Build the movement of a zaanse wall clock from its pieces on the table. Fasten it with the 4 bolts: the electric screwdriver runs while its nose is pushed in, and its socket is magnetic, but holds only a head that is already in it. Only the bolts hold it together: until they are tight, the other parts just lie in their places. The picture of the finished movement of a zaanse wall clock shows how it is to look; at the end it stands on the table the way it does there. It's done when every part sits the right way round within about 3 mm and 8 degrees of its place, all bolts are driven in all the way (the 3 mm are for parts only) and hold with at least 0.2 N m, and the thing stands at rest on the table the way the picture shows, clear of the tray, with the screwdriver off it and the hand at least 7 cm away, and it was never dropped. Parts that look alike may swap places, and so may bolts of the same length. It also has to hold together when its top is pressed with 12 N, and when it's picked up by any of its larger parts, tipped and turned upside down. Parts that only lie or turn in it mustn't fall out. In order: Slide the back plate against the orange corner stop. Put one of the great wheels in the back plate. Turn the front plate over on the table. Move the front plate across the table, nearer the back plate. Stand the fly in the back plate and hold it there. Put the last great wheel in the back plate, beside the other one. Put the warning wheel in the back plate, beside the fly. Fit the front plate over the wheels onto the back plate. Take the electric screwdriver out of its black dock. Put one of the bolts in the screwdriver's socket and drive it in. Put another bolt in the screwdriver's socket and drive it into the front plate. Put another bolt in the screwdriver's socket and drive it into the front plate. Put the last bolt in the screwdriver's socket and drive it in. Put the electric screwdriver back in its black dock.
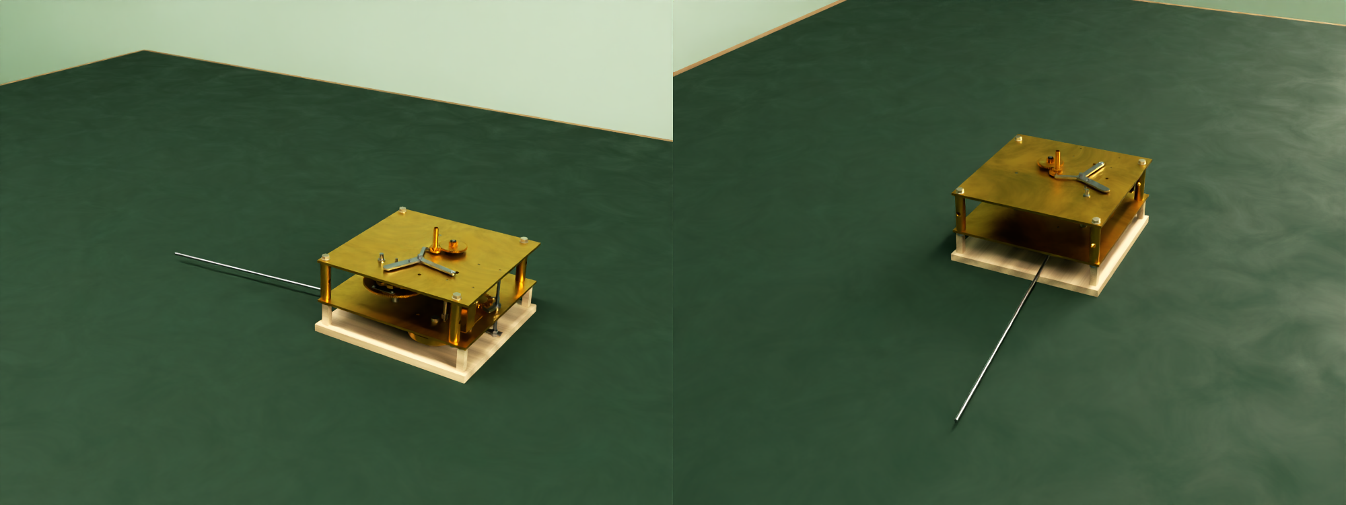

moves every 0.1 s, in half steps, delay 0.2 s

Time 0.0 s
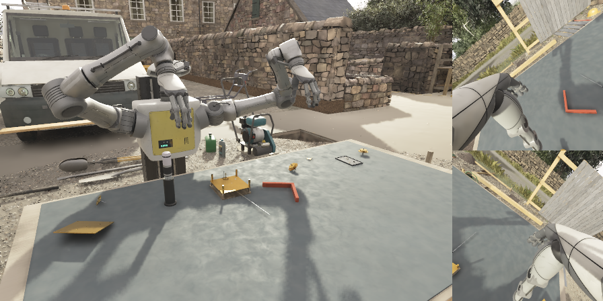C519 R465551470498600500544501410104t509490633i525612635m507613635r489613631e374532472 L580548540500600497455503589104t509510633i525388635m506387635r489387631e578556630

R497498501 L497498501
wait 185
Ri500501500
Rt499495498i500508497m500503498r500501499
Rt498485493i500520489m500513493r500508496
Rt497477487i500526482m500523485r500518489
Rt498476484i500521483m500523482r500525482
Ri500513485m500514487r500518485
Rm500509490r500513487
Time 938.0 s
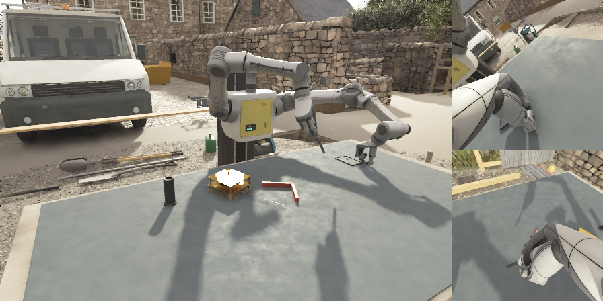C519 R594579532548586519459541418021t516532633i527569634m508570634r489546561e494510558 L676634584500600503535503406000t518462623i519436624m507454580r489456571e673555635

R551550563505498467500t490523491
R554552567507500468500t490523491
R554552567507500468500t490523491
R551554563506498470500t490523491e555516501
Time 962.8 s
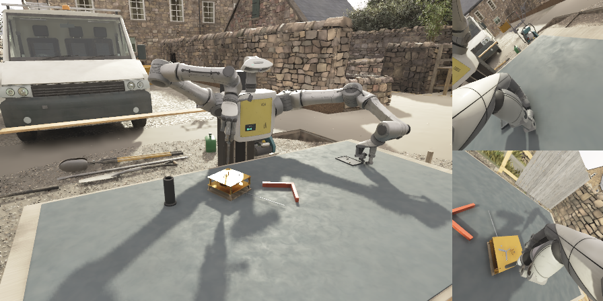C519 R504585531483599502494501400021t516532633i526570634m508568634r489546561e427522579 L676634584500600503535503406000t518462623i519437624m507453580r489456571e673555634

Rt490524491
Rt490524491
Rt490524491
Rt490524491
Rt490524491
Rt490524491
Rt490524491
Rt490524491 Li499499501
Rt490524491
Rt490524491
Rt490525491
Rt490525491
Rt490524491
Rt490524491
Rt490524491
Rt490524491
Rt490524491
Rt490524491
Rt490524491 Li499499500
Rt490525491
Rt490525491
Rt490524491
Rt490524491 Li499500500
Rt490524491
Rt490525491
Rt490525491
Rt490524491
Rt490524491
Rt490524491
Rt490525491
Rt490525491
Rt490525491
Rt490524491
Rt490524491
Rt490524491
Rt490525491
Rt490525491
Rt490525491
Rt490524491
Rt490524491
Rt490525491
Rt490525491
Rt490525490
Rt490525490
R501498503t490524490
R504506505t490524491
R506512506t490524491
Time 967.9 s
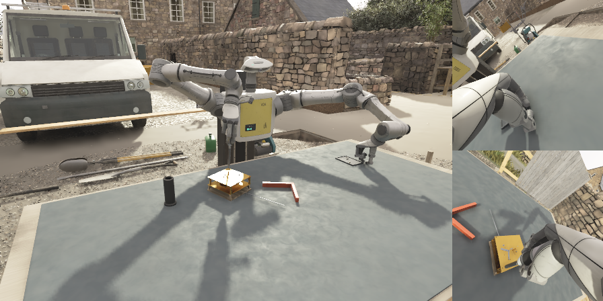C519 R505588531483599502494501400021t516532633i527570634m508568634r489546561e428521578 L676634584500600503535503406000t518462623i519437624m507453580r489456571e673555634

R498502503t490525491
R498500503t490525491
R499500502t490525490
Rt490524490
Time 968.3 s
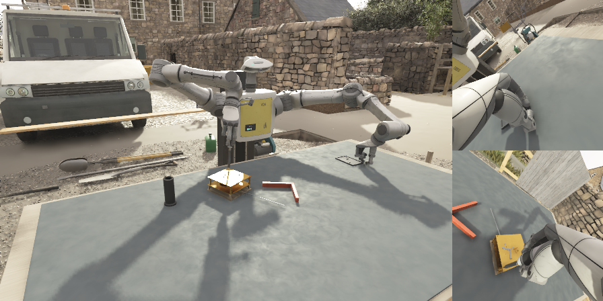C519 R505590532483599502494501400021t516532633i527570634m508568634r489546561e429522577 L676634584500600503535503406001t518462623i519436624m507453580r489456571e673555634

R501500503t490524491
Rt490524491
R499500502t490524491i498489497 Li499500500
Rt490524491
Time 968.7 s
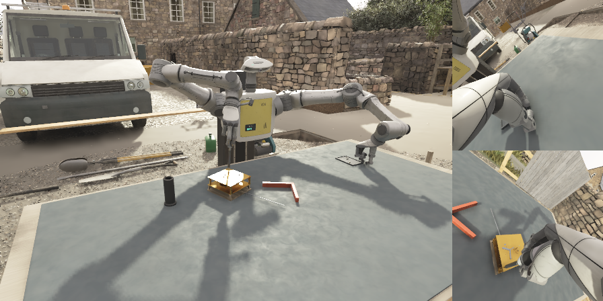C519 R505590532483599502494501400021t516532633i527570634m508568634r489546561e429522577 L676634584500600503535503406001t518462623i519436624m507453580r489456571e673555634

Rt490524491
Rt490524491
Rt490524491 Li500500499
Rt490524491
Rt490524491
R499502502t490524491
Rt490524491
Rt490525491
Rt490524491
Rt490524490
Rt490524490 Li499500501
Rt490524490 Li500500501
Rt490525491
Rt490525491
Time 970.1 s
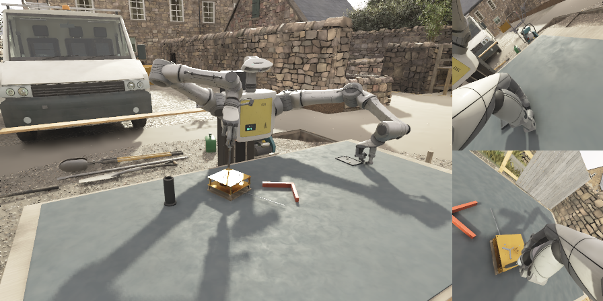C519 R505590532483599502494501400021t516532633i527569634m508568634r489546561e429522577 L676634584500600503535503406000t518462623i519436624m507453580r489456571e673555634

Rt490525491
Rt490525491
Rt490525491
Rt490525491
Rt490525491
Rt490525490
Rt490525490 Li499501499
Rt490525490
Rt490524490i497489496
Rt490524490
Rt490524491
Rt490525491
Rt490525491
Rt490525491
Rt490525491
Rt490525491
R498500503t490525491
R499502504t490525491
R499502504t490524491 Li499500501
R499500504t490524491
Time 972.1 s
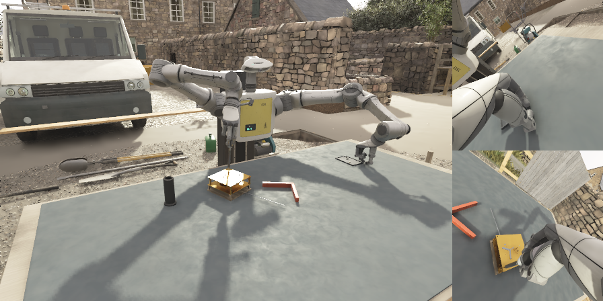C519 R505590532483599502494501400021t516532633i526570634m508568634r489546561e429522577 L676634584500600503535503406000t518462623i519437623m507453580r489456571e673555634

R499500504t490524491
R501502506t490524491
Rt490524491
R503500507t490524491
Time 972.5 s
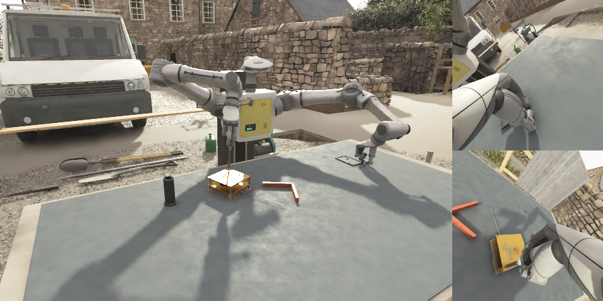C519 R505590532483599502494501400021t516532633i526570634m508568634r489546561e429522577 L676634584500600503535503406000t518462623i519437624m507453580r489456571e673555634

Rt490524491
R502502504t490524491 Li500500499
R502502504t490524491
Rt490524491
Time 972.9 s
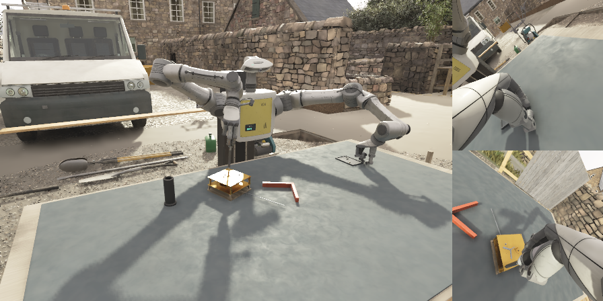C519 R505590533483598501494500400021t516532633i526570634m508569634r489546561e429521577 L676634584500600503535503406000t518462623i519437624m507453580r489456571e673555634

Rt490524491
Rt490524491
R498498503t490524491
R496498502t490524491
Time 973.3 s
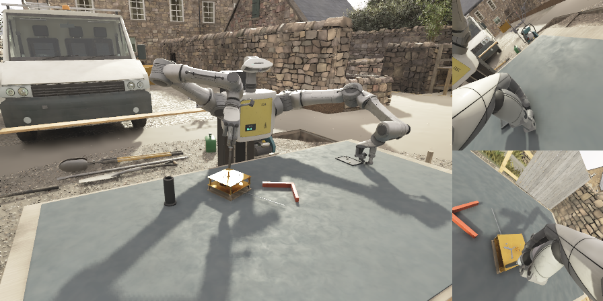C519 R506591533483598502494501400021t516532633i526570634m508569634r489546561e430521577 L676634584500600503535503406000t518462623i519437623m507453580r489456571e673555634

R497498501t490524491
R498498499t490524491 Li499499501
Rt490524491
Rt490524491
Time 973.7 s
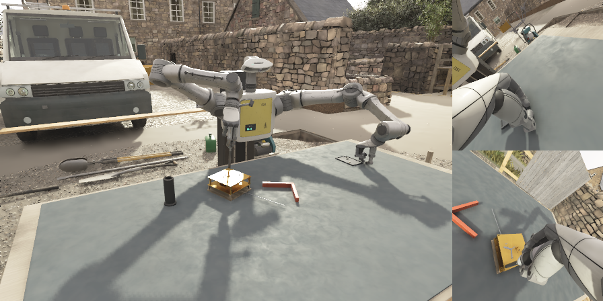C519 R505591532483599502494501400021t516532633i526570634m508569634r489546561e429521577 L676634584500600503535503406000t518462623i519437623m507453580r489456571e673555634

Rt490524491
Rt490524491
Rt490524491
Rt490524491 Li499500500
Rt490524491
Rt490524491
Rt490524491
Rt490524491
Rt490524491
Rt490524491
Rt490524491
Rt490524491
Rt490524491 Li500501500
Rt490524491
Rt490524491
Rt490524491
Rt490524491
Rt490524491
Rt490524491
Rt490524491
Rt490524491
Rt490524491
Rt490524491
Rt490524491
Rt490524491
Rt490524491
Rt490524491
Rt490524491
Rt490524491
Rt490524491
Rt490524491
Rt490524491 Li499500499
Rt490524491
Rt490524491
Rt490524491
Rt490524491 Li499500500
Rt490524491
R499496502501500498500t490524491
R496496499502500497500t490524491 Li499500501
R493498496503500495500t490524491
